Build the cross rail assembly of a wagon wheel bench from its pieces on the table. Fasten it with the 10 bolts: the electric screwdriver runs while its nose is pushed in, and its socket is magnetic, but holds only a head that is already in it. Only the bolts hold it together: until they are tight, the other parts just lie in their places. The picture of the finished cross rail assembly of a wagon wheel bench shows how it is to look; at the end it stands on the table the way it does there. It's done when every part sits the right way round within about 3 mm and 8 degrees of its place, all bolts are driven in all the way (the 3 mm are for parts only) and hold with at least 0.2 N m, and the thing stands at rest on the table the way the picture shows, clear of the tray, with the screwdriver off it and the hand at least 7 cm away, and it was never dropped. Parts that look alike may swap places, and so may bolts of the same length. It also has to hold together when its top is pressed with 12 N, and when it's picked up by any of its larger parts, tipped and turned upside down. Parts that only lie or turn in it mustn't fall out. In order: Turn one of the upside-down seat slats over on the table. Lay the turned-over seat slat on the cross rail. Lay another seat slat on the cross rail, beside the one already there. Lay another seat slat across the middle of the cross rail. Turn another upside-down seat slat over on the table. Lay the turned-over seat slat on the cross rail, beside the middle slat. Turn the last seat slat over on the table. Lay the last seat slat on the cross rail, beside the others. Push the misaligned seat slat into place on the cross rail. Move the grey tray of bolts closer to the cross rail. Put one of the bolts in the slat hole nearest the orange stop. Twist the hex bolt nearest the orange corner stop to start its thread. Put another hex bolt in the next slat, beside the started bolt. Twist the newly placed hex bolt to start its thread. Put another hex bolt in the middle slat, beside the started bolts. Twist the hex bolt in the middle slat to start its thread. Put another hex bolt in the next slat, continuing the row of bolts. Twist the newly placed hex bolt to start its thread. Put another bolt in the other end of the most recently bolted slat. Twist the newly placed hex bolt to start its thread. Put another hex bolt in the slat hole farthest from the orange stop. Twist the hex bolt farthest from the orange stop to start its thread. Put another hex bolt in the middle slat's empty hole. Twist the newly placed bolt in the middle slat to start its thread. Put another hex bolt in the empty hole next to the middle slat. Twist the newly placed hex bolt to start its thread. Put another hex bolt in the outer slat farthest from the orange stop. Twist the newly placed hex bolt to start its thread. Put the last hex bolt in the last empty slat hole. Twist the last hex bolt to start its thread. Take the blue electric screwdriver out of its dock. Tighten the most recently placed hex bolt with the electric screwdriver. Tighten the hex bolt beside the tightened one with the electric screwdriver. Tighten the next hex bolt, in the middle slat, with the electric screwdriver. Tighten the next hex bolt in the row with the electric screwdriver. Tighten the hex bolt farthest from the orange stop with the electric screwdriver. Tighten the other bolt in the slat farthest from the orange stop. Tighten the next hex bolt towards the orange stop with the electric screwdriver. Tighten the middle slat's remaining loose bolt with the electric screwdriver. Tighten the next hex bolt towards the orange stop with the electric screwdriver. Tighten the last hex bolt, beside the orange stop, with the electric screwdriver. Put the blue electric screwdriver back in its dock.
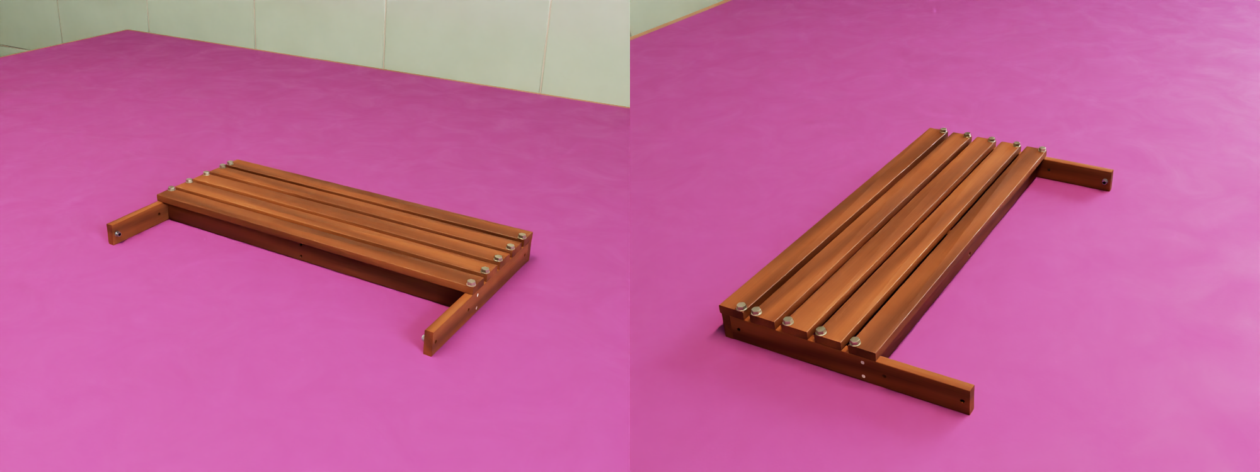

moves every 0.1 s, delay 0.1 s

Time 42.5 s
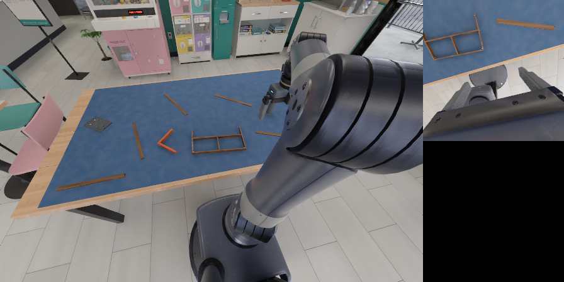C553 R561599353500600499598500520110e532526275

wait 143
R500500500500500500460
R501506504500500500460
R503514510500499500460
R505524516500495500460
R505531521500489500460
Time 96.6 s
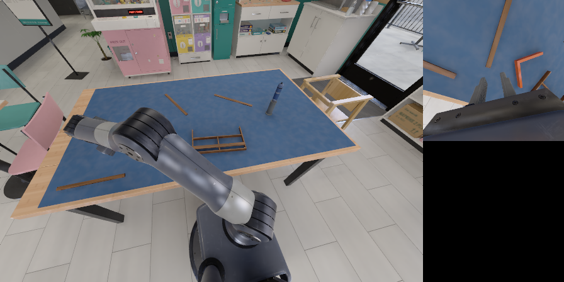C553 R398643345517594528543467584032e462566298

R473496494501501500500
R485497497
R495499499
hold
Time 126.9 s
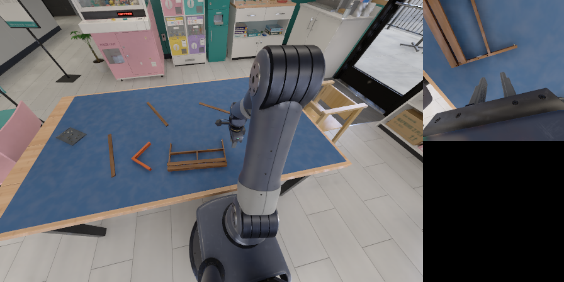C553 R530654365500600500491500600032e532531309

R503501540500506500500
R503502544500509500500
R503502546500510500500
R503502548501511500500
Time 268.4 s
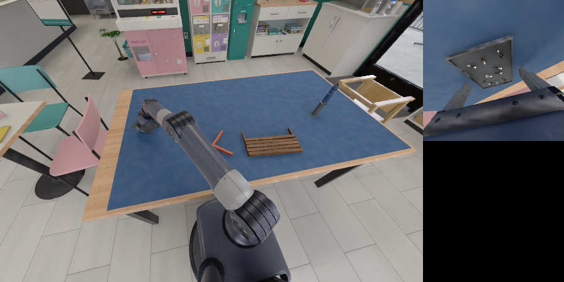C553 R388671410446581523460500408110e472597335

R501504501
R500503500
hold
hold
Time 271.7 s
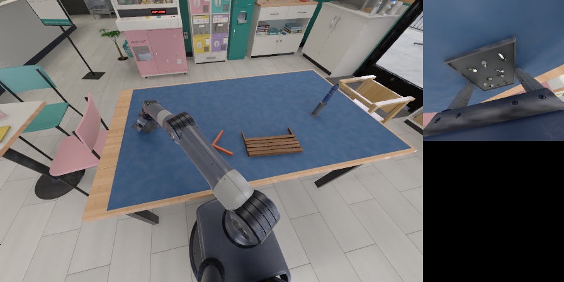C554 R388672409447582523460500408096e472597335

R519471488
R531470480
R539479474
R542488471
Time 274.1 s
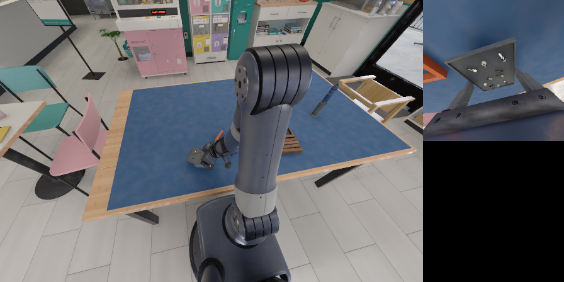C553 R489662339446581524460500408096e524534302

R529510480
R518517488
R508517494499500499500
R503512498
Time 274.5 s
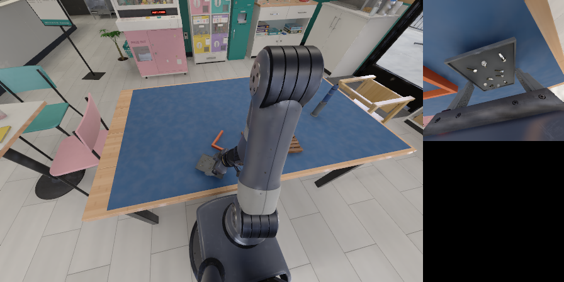C553 R497669333446581523460500408096e529537310

R501505499
hold
hold
hold
hold
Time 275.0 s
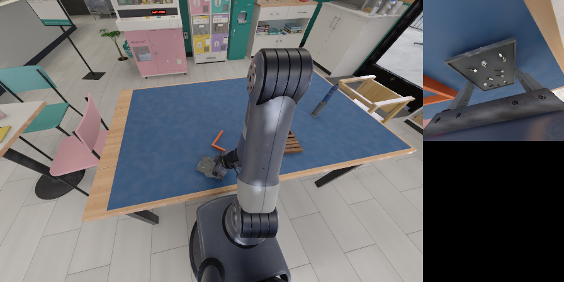C553 R498670333447581523460500408096e529539313

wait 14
R501500499
R500502499501500501500
R500501499
R501500499
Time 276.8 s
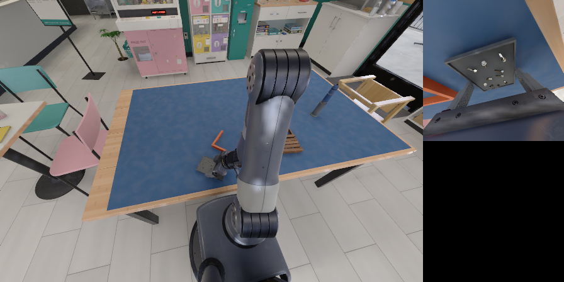C553 R497672333446581524460500408096e529540315

hold
R501499499
R501500499
hold
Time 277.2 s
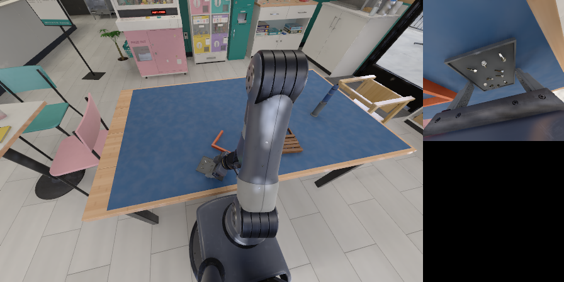C553 R498672333446581524460501408096e530541316

R501499499
R501499499
R501497499
hold
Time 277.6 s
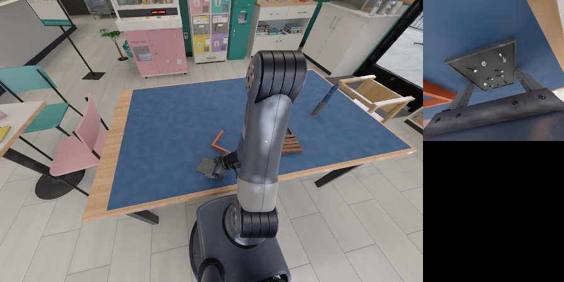C553 R498672333446581524460500408096e530541316

hold
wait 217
R500498500
R500499499
R500501499500499500514
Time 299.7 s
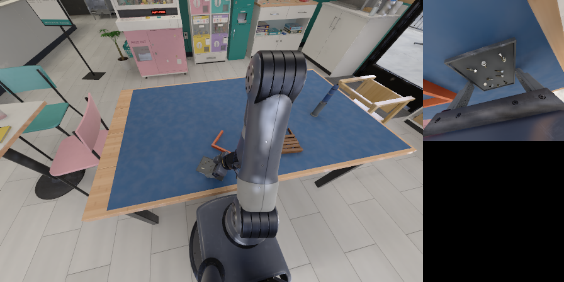C553 R497673333446581524460500408096e529541316

R500501499500500500512
R500501499
hold
R500495499500500500500
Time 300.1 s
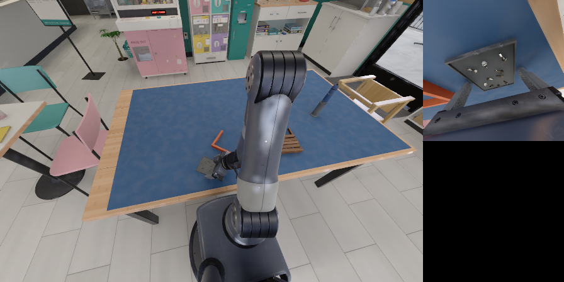C553 R497673333446581523460500408107e529541317

R500486500499500500500
R499481499495500500500
R499483498489500499500
R501488496485499496500
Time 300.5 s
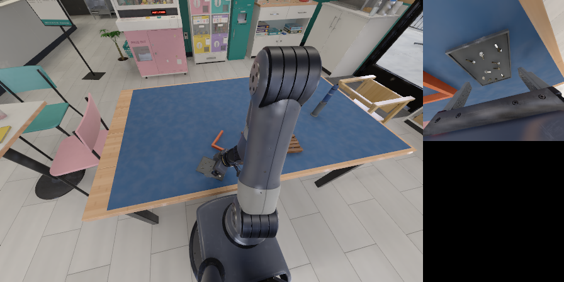C553 R497666332446583516461492408108e529535306

R503490496484498490500
R504492496485497485500
R505493496489497480500
R506493497494497478500
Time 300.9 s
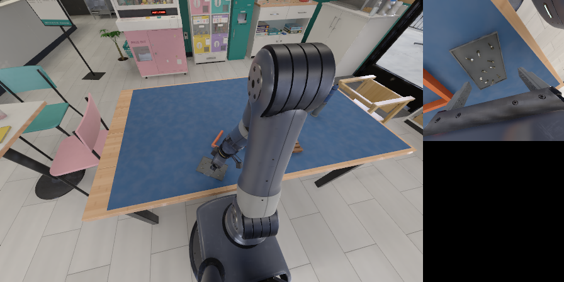C553 R499663331465594495462481410108e525532297

R506493499499498478500
R506494501502498481500
R504493502504499485500
R504493501505499488500
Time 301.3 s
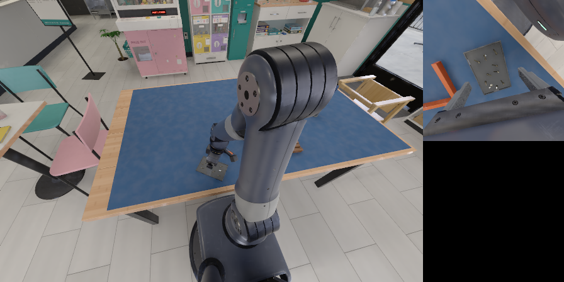C553 R501660331494600497461495408108e521530290

R503496500503500493500
hold
R500500500500500500500
R500500500
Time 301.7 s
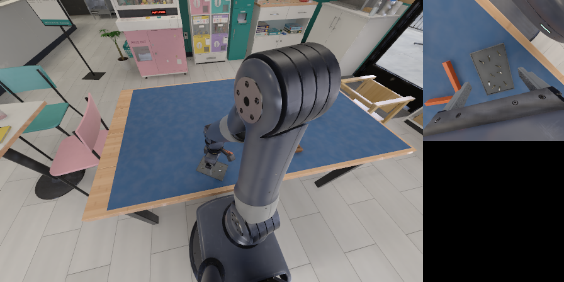C553 R501659331500600500461500408108e520529289

hold
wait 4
B500498500
B500490500
B500479500
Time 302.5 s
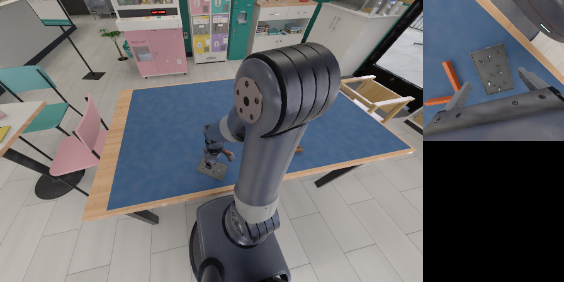C553 R503659332500600500461500408108e522529289

B500467500
B500457500
B500448500
B500443500
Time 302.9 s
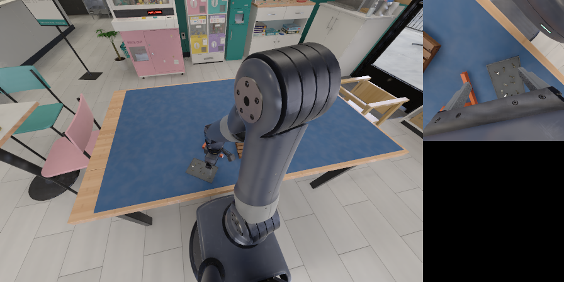C553 R511656334500600500461500408108e530527292

B500438501
B500436501
B500437500
B500439500
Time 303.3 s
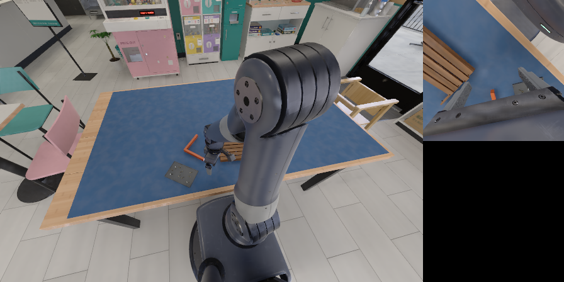C554 R512658332500600500461500408108e531529290

B501444500
B501450500
B500459500
B500471500
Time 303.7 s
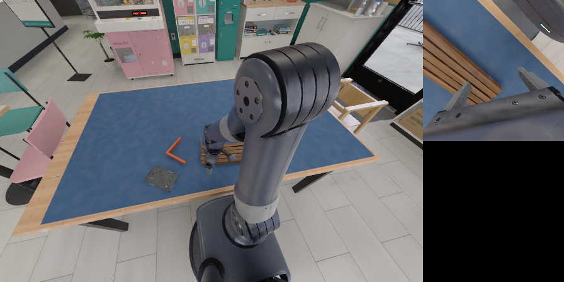C553 R509656330500600500461499408108e527527287

B500483500
hold
hold
hold
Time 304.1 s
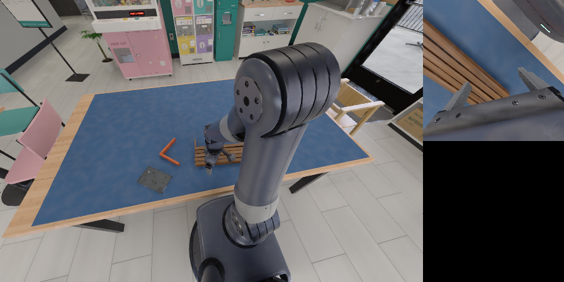C553 R504657332500600500461500408108e523527290

hold
hold
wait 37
R500500500500500500460
R497500499500500500460
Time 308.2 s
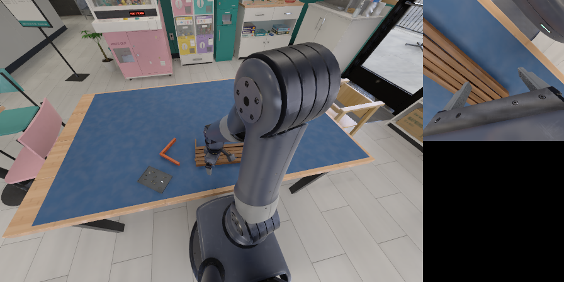C553 R505657333500600500461500408106e524527290

R492500497500499501460
R486501494500498502460
R479501491501496503460
R473501490501494505460
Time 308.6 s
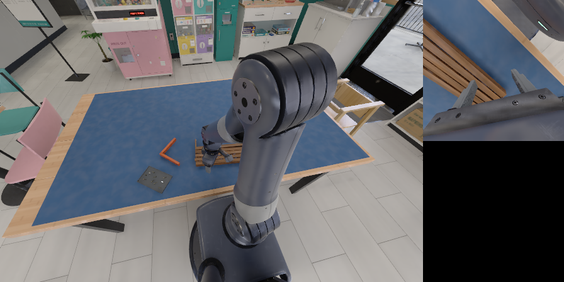C553 R500657331498600500464499407070e522527290

R470502489501493507460
R468502488502492508460
R467502488502492509464
R466501489501492509500
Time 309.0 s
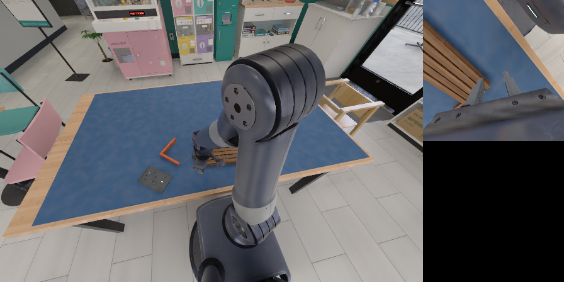C553 R486658326489599502474499403034e519528289

R466501489501492508500
R467501489502492508500
R466501488502491509500
R466501488501491509500
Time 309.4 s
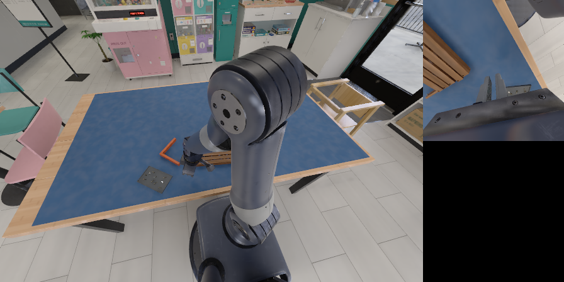C553 R471659321477597502487498401012e514529289

R467501489501492508500
R470501490501493507500
R475501491501494506500
R481500494501497504500
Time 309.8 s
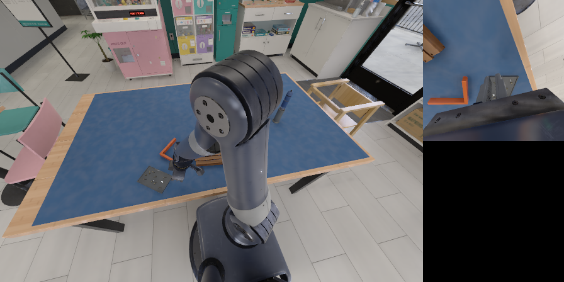C553 R457660316466594500498499400012e508530290

R487500495500498502500
R493500497
R497499499500500501500
hold
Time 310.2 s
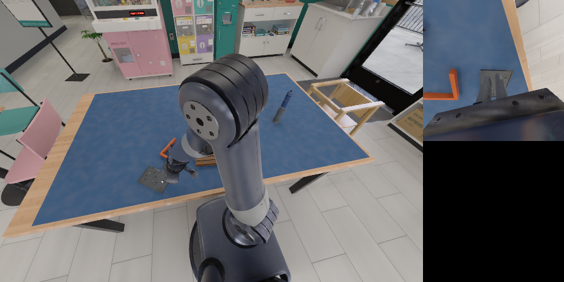C553 R452660314464593499501500400012e506531290

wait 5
R501500500
hold
hold
hold
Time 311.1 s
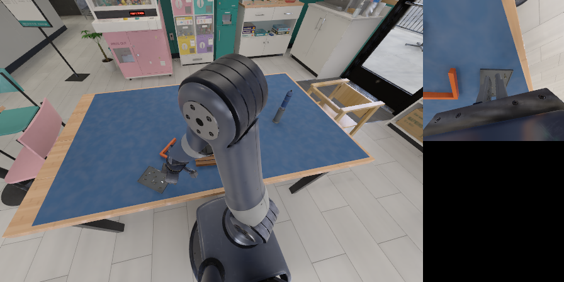C553 R452660314463593499501500400012e506531290

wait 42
R501498500
R499492501
R496485502
R486486504498495505500
R476491508496490511500
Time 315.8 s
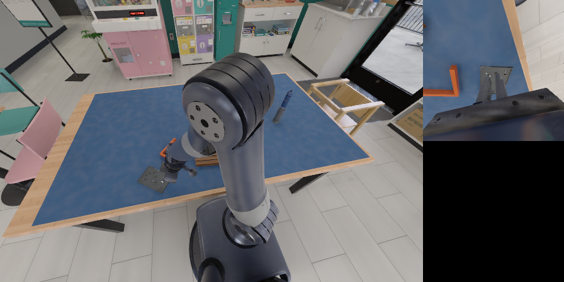C553 R450656314463593499502500400012e508530288

R470498511495487515500
R469504510495487517500
R471509509497489518500
R473513510500491519500
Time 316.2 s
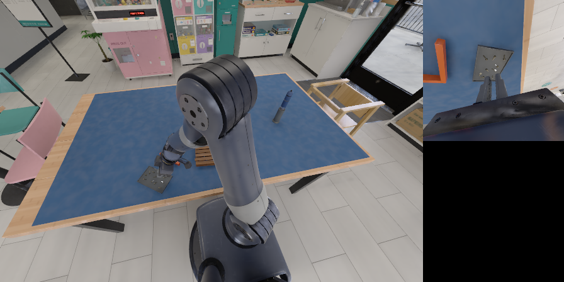C553 R437656318444581484521495402012e500537300

R481517508501494515500
R489521505500497509500
R495519502500499504500
R499515499
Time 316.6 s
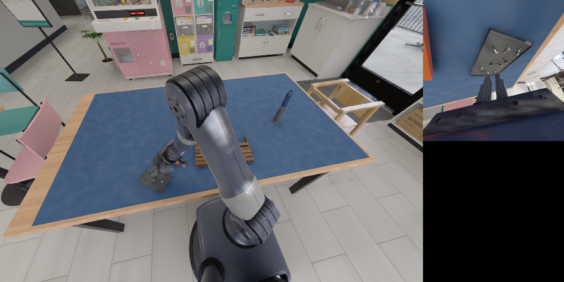C553 R429664321432570479529500404012e492546311

R501507498
hold
hold
hold
hold
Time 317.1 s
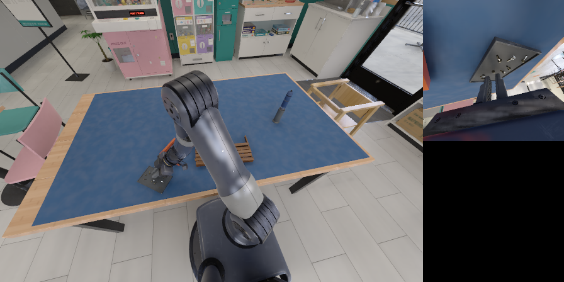C553 R429667321431570479529500404012e491547312

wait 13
R501500499
R502502498
R502503497
R501503498
R501503499
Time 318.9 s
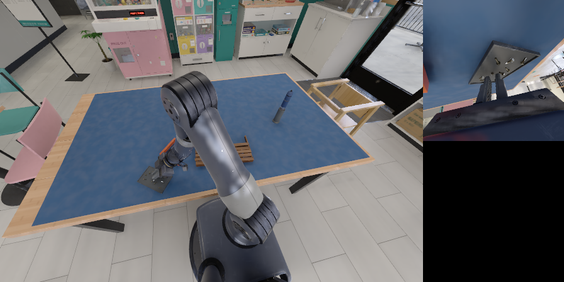C553 R429668320431570479529500404012e490548312

R501503500
hold
R501500500
R501500499500499500497
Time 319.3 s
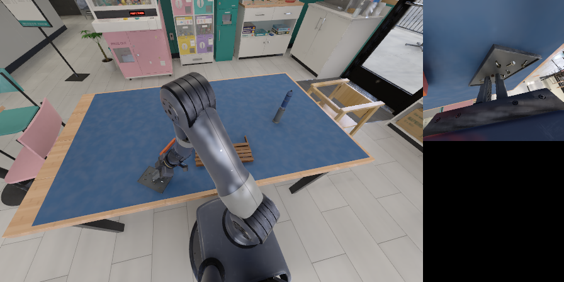C553 R429669320431570479529500404012e490549313

hold
R501500500500500500497
hold
hold
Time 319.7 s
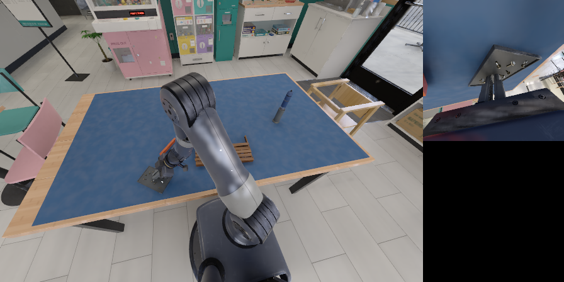C553 R429669320431570479530500405006e490549313

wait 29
R502493501
R504484503
R512476511498500499500
R522474520496500496500
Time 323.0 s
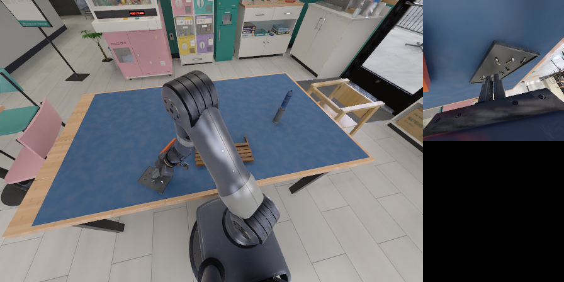C553 R431666324432570478530499405006e495546313

R530479526495499491500
R534487528495497485500
R534494528496497479500
R534497527499498475500
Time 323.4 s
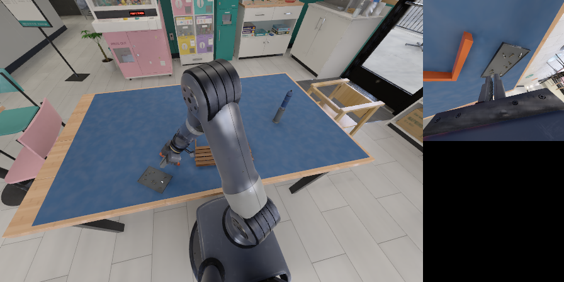C553 R444657333446579471531487406006e504541312

R531499524502498474500
R529498523504499474500
R526498522506501476500
R525498521508502477500
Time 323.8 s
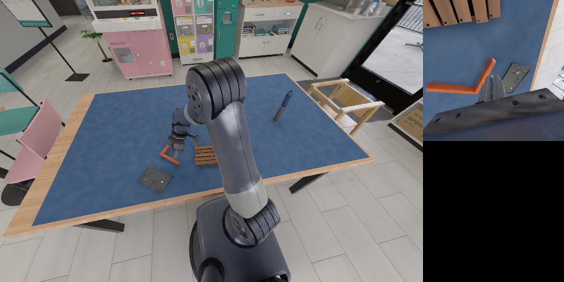C553 R457657344479594474525480405006e503540311

R524498520509502477500
R522497519510502478500
R522497519512503478500
R522497519513503479500
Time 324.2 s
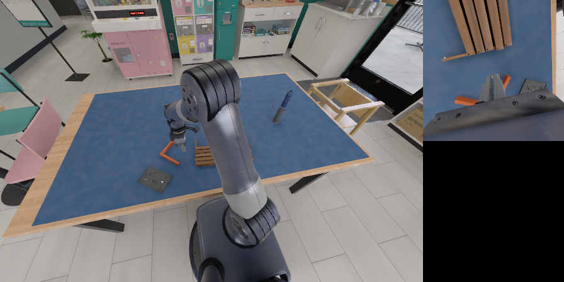C553 R467655353512599488516487402006e500541310

R522500519512503481500
R524504520510505483500
R518510515507504489500
R509515507
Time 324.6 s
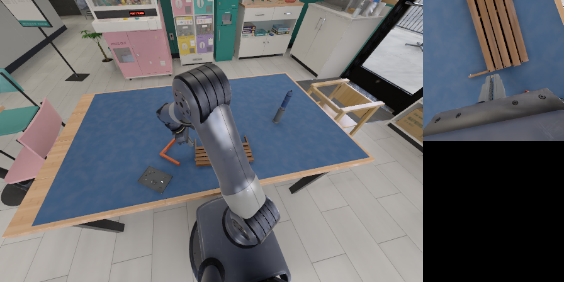C553 R477656362537593502507500400006e496545313

R503512501
hold
hold
hold
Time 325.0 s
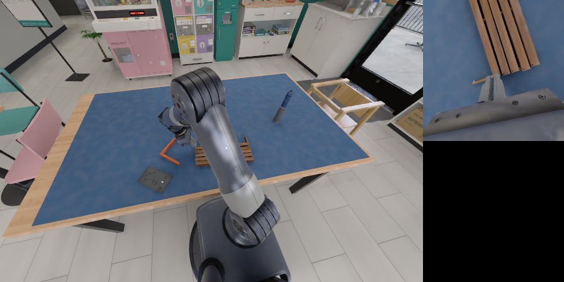C553 R478660363539592504507501400006e495547315

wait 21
R500501500
R500503500
R501505499
R501505499
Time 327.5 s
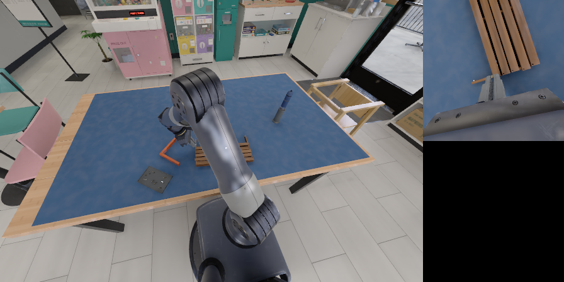C553 R478661363539592504507501400006e494547315

R501504500
R501503500
R501502500
R501501499
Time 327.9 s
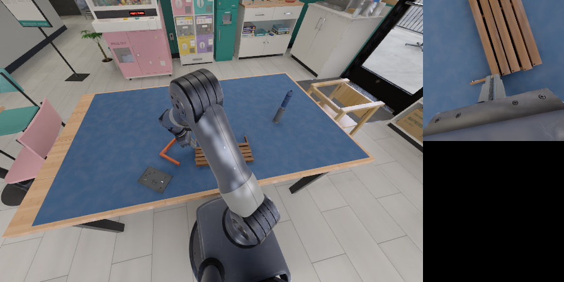C553 R478663363539592504507501400006e494548316

R501501499
R501501499500500499500
R501500500500500496500
R500500500500500494500
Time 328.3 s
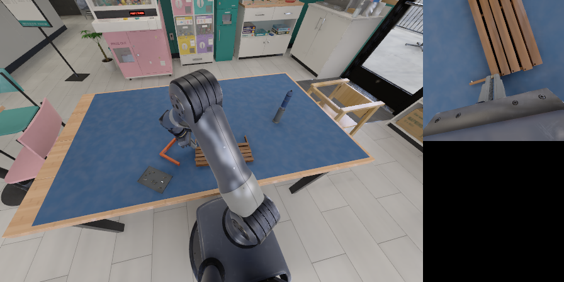C553 R478664363540591504507501400006e492549316

R500500499501500493500
R500500499501500492500
R500500500501500492500
R501501500501500493500
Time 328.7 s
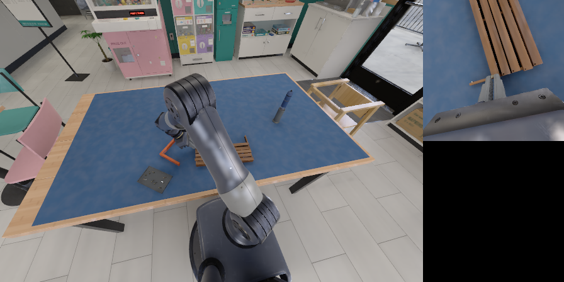C553 R478664363550586505507501400006e488553317

R501501499501500494500
R501501499500500496500
R500502500
R501502500
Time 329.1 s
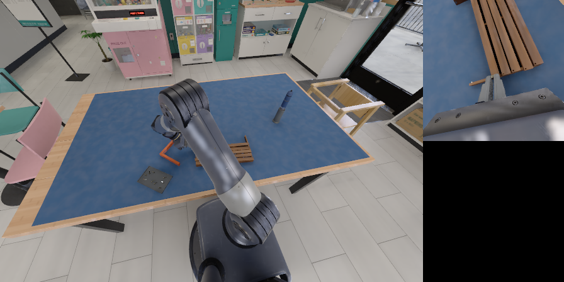C553 R478666365557582506507502400006e486556320

R501502500
R501501499
R501501499
R501501499
